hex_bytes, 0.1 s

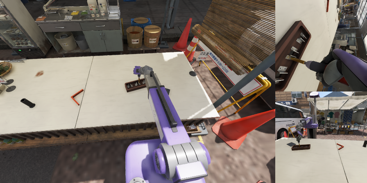R 15 742 768, 23 70 67, -97 12 21, 9, tips 14 34 120, 20 60 122, 4 56 121, -12 57 120, -27 58 108. Base. Head -5 54. Camera 1653, 0 81 59, 100 0 0

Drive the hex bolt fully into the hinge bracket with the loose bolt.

80E7FF809800800800FF880781C7FA8057E17FE8007E28038007E58008007E77FF800800800800800
